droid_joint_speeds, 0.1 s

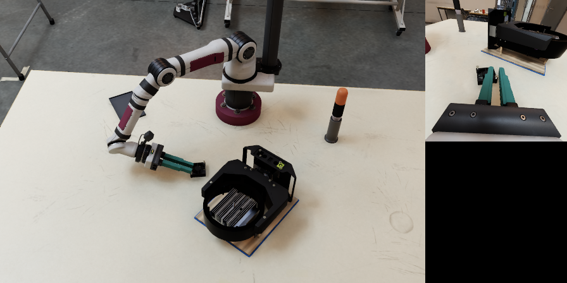R joints 51 79 66 0 125 -20, 330 -144 44, 9 96 -27, 100 -9 0, 12. Camera 1338 30 1267, -68 -6 -73, -9 100 0

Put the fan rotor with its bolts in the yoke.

[-0.21, -0.76, 0.79, 0.27, -1.27, 0.56, 0.35]
